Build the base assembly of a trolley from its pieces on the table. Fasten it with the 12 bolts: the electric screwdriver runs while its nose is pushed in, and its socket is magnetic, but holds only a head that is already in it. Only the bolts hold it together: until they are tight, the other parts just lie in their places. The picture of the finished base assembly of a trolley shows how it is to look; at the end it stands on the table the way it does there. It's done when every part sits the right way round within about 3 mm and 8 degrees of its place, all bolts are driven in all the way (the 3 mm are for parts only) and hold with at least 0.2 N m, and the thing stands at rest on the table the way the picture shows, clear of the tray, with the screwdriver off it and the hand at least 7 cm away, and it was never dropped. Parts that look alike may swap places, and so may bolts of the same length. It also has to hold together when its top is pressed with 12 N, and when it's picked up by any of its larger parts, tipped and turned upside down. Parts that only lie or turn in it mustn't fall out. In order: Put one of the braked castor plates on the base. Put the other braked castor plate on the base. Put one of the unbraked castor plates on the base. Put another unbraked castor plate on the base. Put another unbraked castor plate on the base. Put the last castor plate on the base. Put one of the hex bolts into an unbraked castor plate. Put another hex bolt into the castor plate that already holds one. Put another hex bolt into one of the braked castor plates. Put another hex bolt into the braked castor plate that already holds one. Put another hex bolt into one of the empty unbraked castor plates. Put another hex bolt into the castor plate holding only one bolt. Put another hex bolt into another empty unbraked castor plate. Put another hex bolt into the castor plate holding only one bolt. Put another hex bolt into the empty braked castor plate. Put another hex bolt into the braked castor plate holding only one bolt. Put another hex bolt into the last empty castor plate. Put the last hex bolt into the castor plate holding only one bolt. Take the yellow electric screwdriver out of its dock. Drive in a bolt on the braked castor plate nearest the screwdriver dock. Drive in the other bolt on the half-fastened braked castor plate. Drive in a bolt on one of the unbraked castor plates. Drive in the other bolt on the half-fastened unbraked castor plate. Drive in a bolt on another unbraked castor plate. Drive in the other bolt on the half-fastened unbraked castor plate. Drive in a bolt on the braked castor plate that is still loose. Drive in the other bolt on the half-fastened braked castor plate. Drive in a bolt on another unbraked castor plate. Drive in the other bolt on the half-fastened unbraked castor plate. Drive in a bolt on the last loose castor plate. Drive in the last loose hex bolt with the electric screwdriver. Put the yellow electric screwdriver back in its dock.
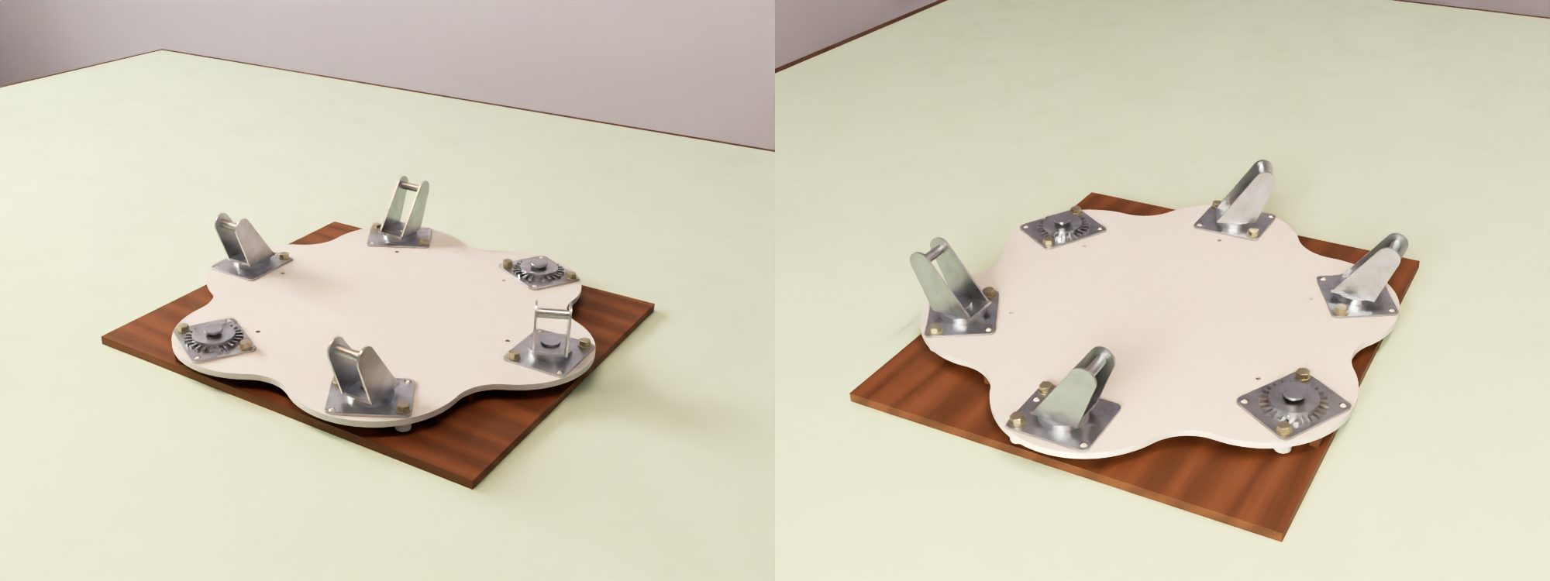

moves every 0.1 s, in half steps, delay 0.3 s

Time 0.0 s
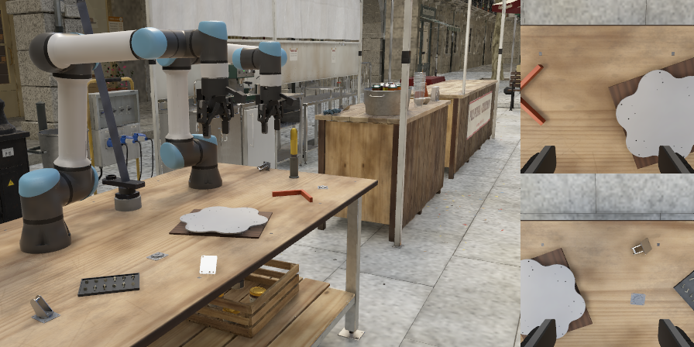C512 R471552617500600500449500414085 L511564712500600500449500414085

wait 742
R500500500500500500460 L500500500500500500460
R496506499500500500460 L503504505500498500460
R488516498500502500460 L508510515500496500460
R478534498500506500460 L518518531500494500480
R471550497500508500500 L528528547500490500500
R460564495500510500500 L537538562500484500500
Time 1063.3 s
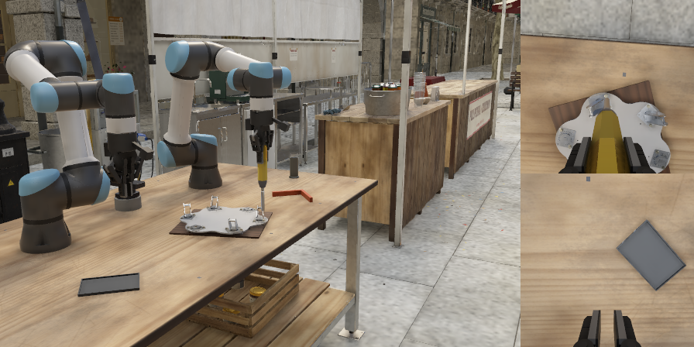C512 R412585590499600500449499414012 L503582673500600499455499411029

L500512500
L500512500
L500512500
L501508498
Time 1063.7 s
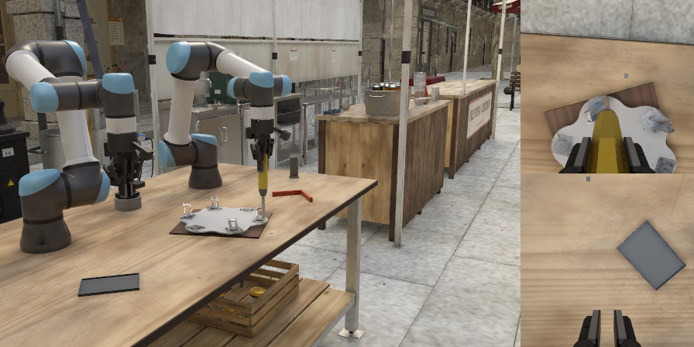C512 R412585590499600500449499414012 L504588673500600499455499411029

L501510498
L500510500
L500510500
hold
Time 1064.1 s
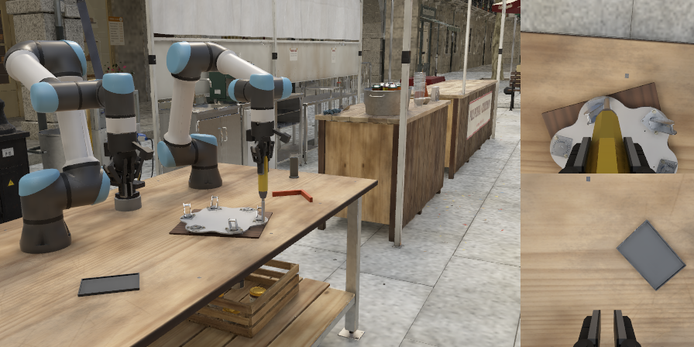C512 R412585590499600500449499414012 L504590673500600499455499411029

L502508501
hold
L500508500
hold
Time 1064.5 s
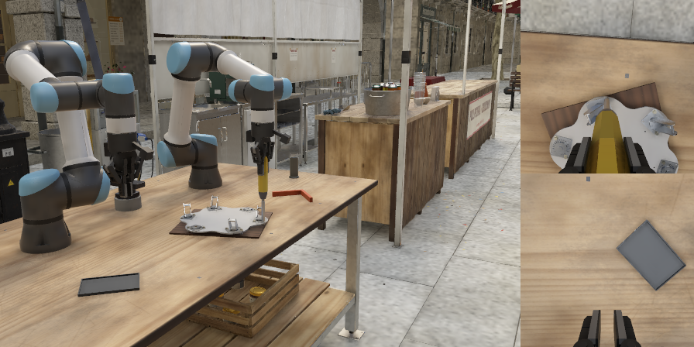C512 R412585590499600500449499414012 L504590673500600499455499411029

L499510502
hold
L500510500
L500510500
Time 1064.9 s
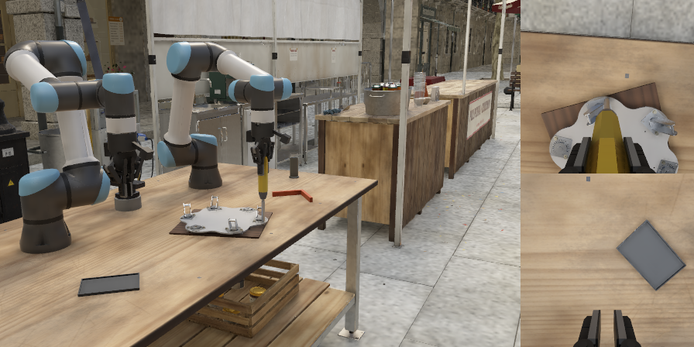C512 R412585590499600500449499414012 L504591673500600499455499411029

hold
hold
L499508502
hold
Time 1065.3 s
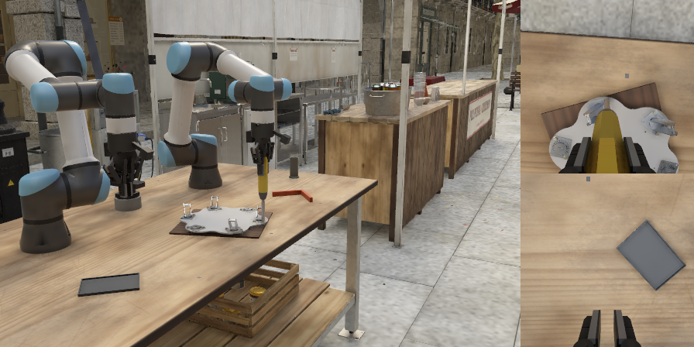C512 R412585590499600500449499414012 L504591673500600499455499411029

L500508500
hold
L502510501
hold
